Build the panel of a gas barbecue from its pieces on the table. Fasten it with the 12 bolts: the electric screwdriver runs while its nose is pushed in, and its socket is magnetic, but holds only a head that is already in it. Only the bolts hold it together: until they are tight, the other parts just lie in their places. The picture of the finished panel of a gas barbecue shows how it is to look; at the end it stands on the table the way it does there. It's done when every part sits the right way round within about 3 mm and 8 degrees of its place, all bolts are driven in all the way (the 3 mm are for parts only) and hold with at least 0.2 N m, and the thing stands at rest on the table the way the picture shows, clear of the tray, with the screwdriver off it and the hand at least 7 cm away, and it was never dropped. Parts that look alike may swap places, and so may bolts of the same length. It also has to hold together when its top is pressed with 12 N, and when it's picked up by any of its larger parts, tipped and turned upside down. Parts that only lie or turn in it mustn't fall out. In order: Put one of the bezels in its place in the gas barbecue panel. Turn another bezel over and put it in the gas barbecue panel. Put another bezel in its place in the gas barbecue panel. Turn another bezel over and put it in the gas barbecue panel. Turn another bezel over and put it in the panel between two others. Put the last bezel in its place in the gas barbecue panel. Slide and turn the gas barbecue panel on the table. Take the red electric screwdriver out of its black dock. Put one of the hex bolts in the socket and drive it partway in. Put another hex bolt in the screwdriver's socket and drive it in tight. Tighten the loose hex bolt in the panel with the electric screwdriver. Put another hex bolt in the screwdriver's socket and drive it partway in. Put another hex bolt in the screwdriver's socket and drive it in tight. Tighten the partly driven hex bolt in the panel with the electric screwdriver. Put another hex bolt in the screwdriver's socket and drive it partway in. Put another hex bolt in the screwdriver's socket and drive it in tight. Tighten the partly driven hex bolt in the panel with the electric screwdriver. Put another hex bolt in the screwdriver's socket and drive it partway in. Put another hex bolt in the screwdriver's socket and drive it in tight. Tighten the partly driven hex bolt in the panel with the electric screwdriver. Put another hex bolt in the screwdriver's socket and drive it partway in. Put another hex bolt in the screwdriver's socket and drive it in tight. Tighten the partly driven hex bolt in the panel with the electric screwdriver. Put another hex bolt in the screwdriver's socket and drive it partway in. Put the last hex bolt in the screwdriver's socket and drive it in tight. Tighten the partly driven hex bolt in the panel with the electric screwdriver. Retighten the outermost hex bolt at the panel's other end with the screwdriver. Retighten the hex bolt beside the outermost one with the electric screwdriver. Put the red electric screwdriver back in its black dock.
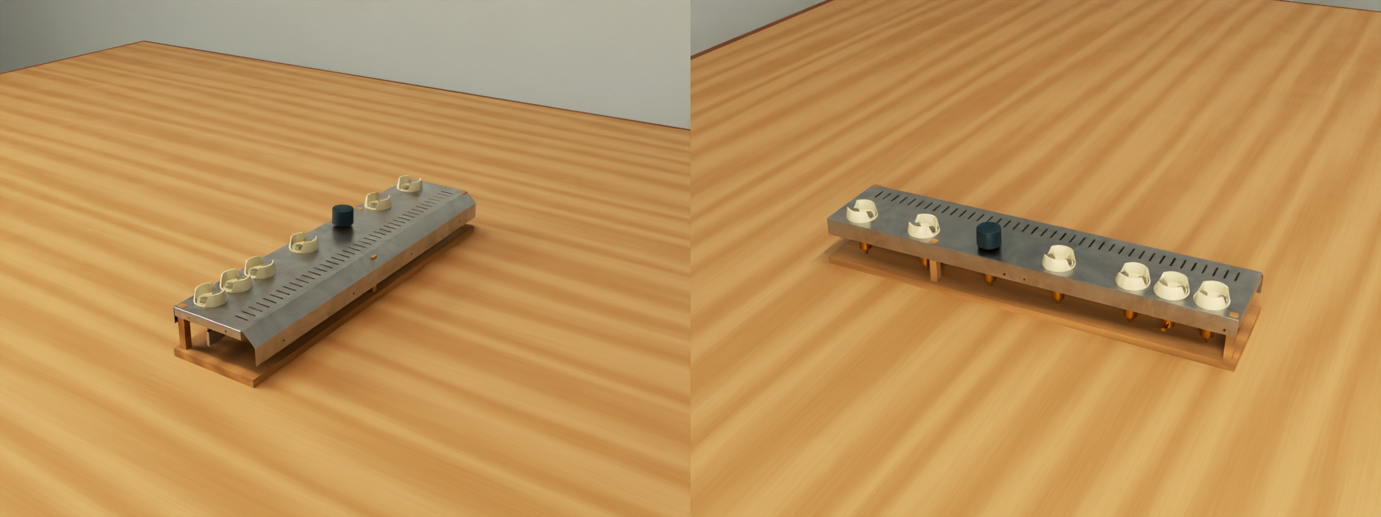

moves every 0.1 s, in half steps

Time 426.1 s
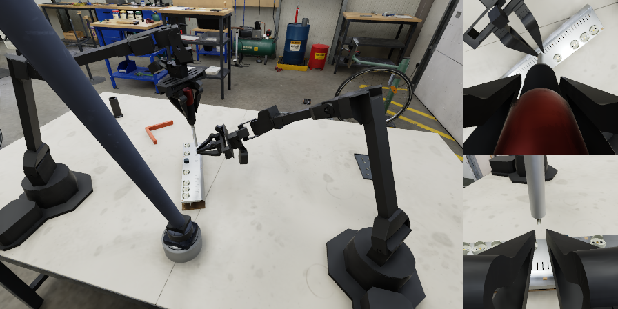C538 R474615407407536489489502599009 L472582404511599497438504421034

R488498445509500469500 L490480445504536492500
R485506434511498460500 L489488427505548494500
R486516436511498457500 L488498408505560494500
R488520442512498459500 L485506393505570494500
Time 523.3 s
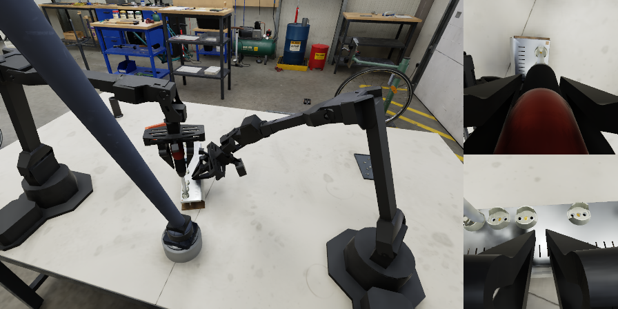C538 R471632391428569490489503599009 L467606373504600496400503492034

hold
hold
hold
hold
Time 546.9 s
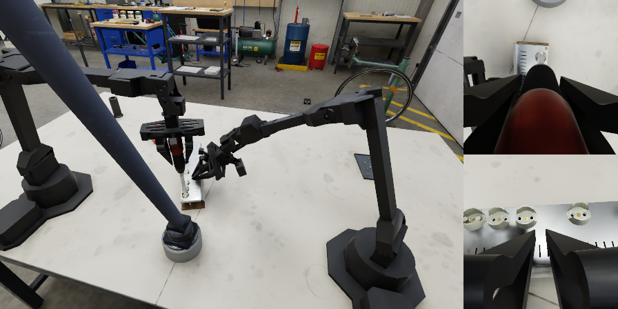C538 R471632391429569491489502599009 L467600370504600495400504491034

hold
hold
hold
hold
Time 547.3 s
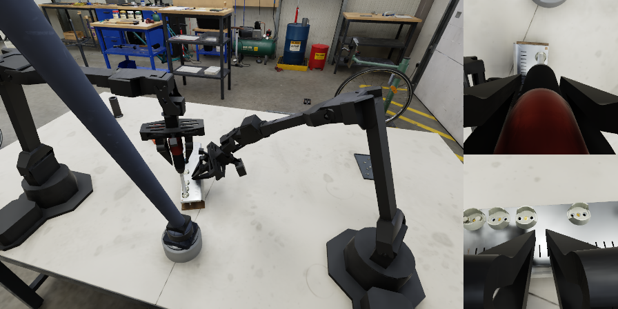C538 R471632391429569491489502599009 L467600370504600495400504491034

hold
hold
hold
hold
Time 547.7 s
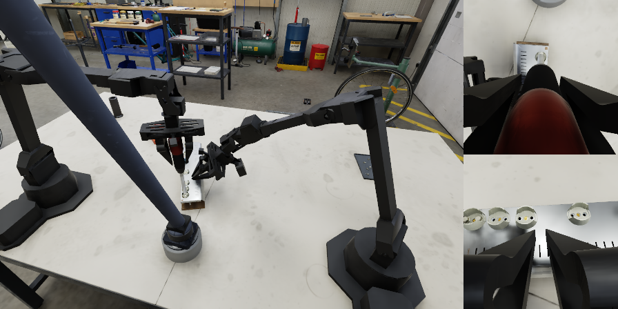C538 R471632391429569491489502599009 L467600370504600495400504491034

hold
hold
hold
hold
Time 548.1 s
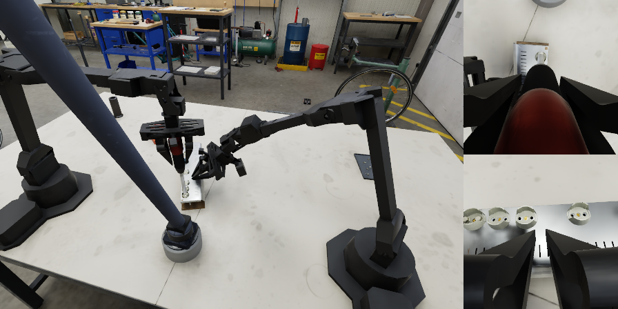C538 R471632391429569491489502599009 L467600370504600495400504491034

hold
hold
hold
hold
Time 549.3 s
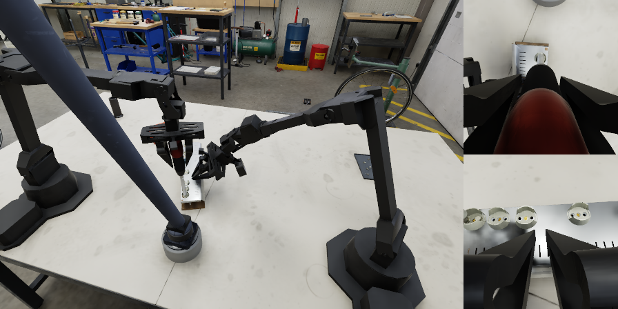C538 R471632391429569491489502599009 L467602370504600495400504491034

hold
hold
hold
hold
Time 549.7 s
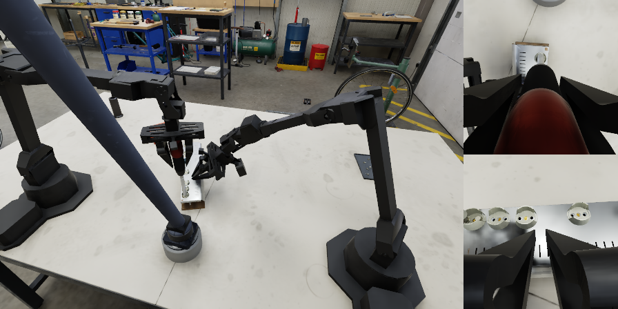C538 R471632391429569491489502599009 L467602370504600495400504491034

hold
hold
hold
hold
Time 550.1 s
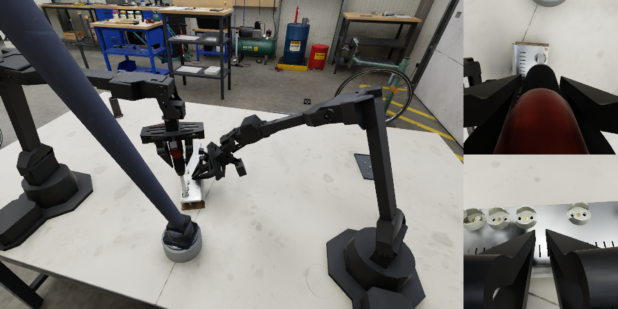C538 R471632391429569491489502599009 L467602370504600495400504491034

hold
hold
hold
hold
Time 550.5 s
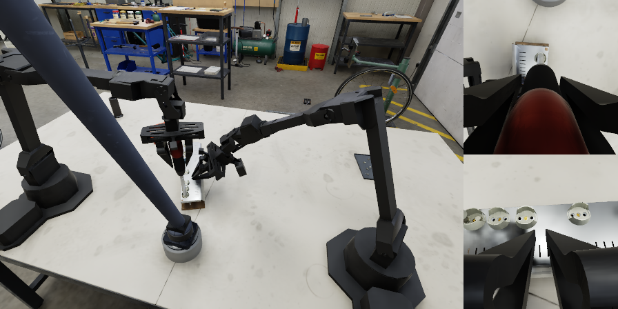C538 R471632391429569491489502599009 L467602370504600495400504491034

hold
hold
hold
hold
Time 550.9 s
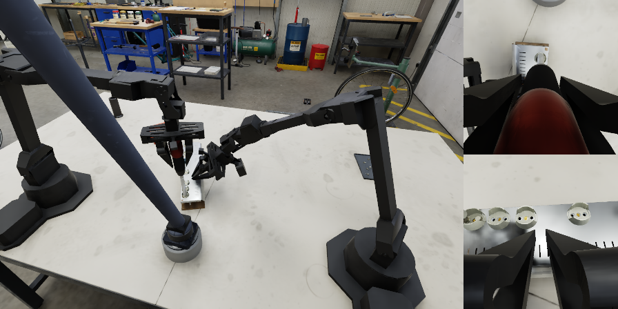C538 R471632391429569491489502599009 L467602370504600495400504491034

hold
hold
hold
hold
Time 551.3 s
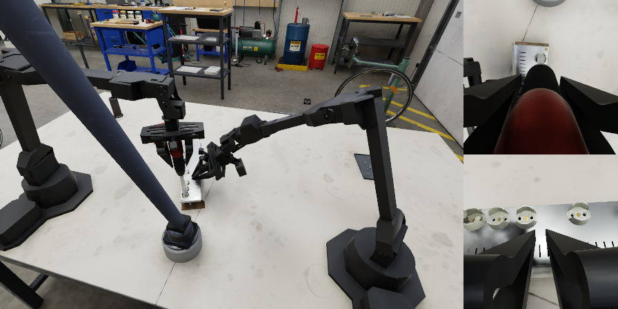C538 R471632391429569491489502599009 L467602370504600495400504491034

hold
hold
hold
hold
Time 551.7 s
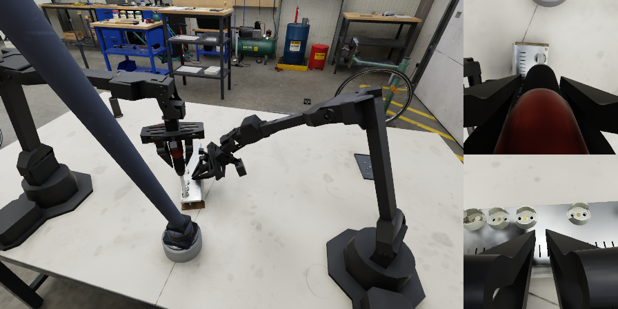C538 R471632391429569491489502599009 L467602370504600495400504491034

hold
hold
hold
L502480499
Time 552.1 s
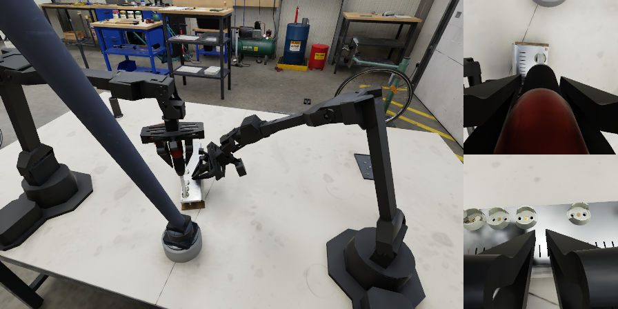C538 R471632391429569491489502599009 L467602370504600495400504491034

L502482499
hold
L500480500
hold
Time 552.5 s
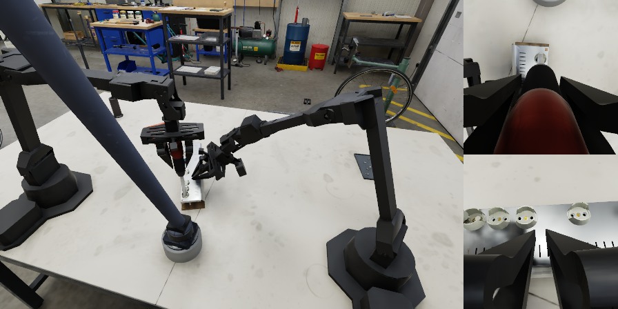C538 R471632391429569491489502599009 L467603370504600495400504492034

hold
hold
hold
hold
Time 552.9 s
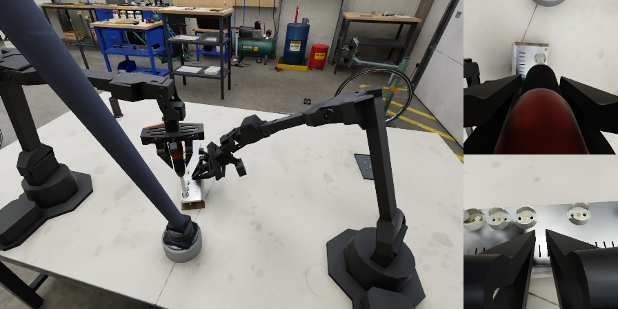C538 R471632391429569491489502599009 L467603370504600495400504492034

hold
hold
hold
hold
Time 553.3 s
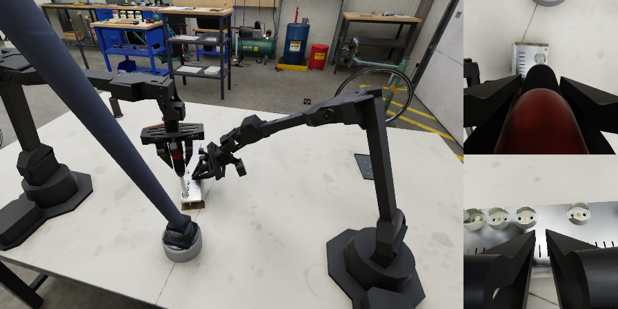C538 R471632391429569491489502599009 L467603370504600495400504492034

hold
hold
hold
hold
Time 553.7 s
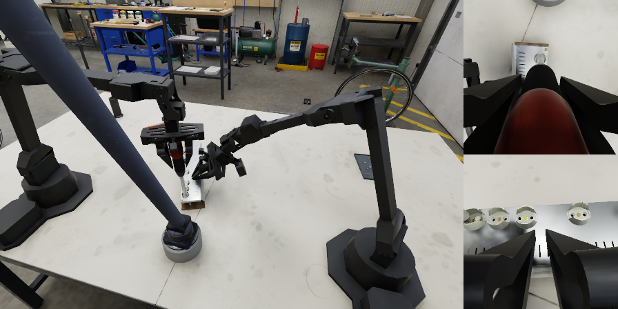C538 R471632391429569491489502599009 L467603370504600495400504492034

hold
hold
hold
hold
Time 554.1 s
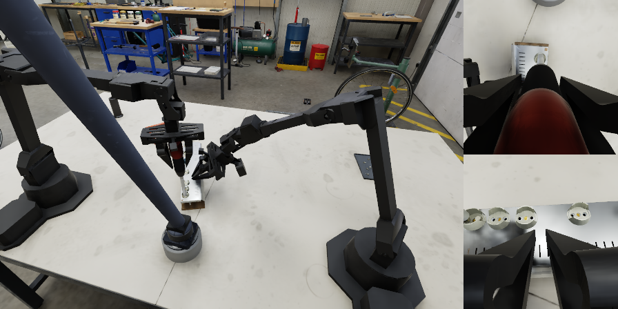C538 R471632391429569491489502599009 L467603370504600495400504492034

hold
hold
hold
hold
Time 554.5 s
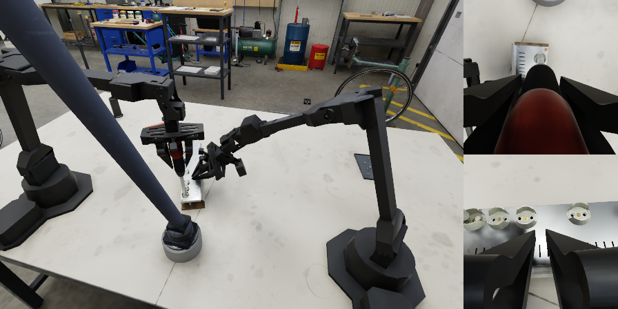C538 R471632391429569491489502599009 L467603370504600495400504492034

hold
hold
hold
hold
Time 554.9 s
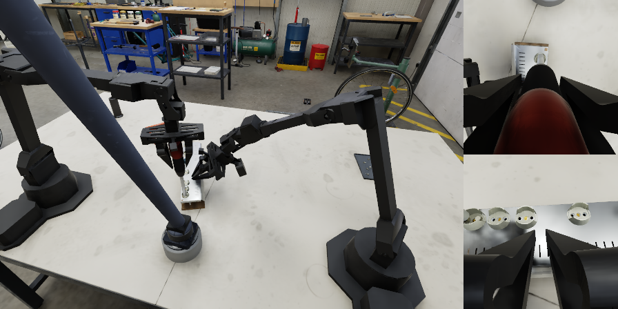C538 R471632391429569491489502599009 L467603370504600495400504492034

hold
hold
L502480499
L502484496
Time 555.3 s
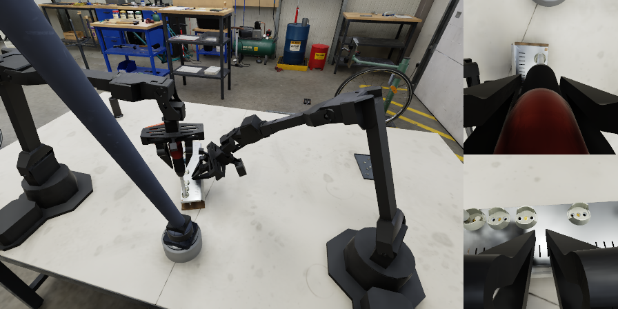C538 R471632391429569491489502599009 L467603370504600495400504492034

L503486493
hold
hold
hold
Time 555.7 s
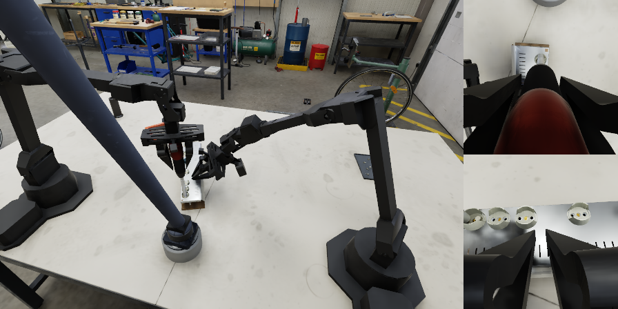C538 R471632391429569491489502599009 L467604370505600495400504492034

hold
hold
hold
hold
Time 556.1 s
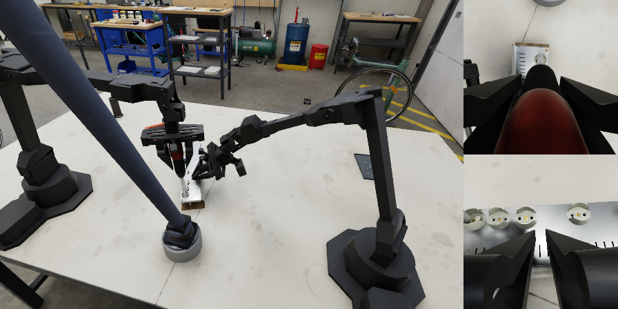C538 R471632391429569491489502599009 L467604370505600495400504492034

hold
hold
hold
hold
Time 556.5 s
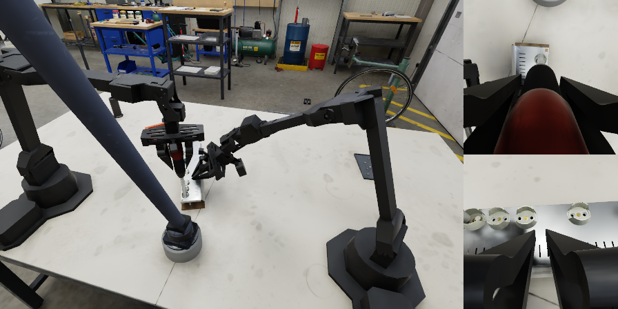C538 R471632391429569491489502599009 L467604370505600495400504492034

hold
hold
hold
hold
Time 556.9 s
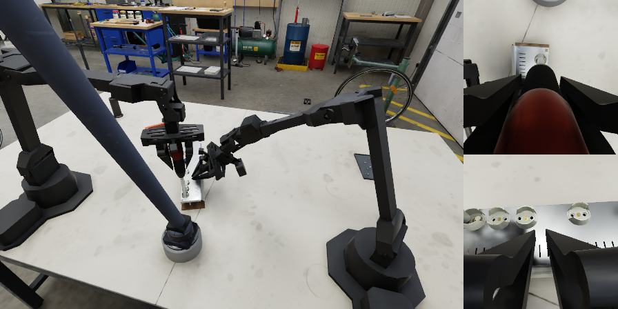C538 R471632391429569491489502599009 L467604370505600495400504492034

hold
hold
hold
hold
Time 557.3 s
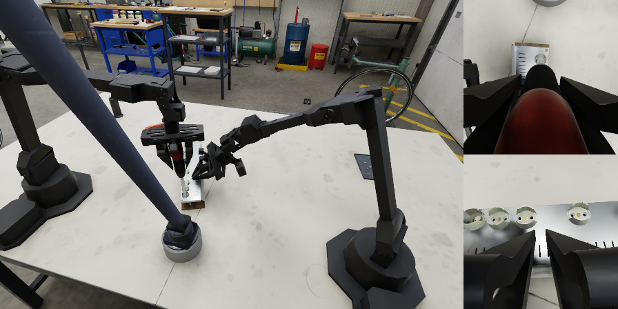C538 R471632391429569491489502599009 L467604370505600495400504492034

hold
hold
hold
hold
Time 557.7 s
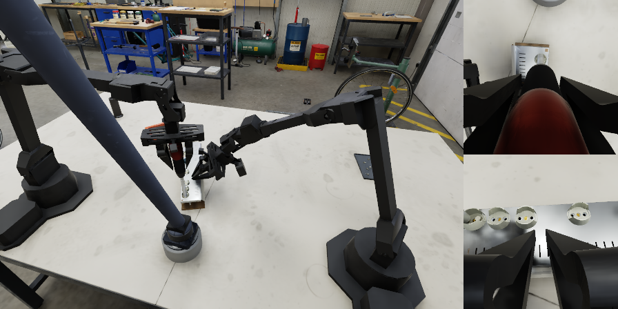C538 R471632391429569491489502599009 L467604370505600495400504492034

hold
hold
hold
hold
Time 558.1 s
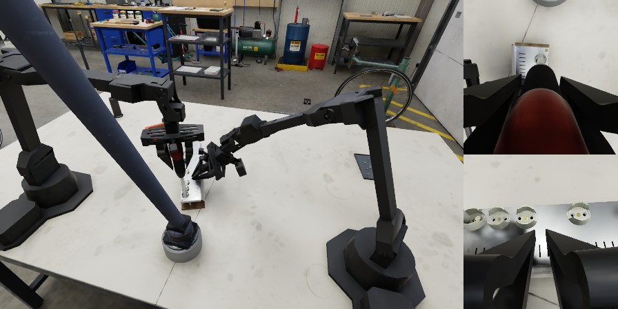C538 R471632391429569491489502599009 L467604370505600495400504492034

hold
hold
L502486496499500496500
L503494500500500497500
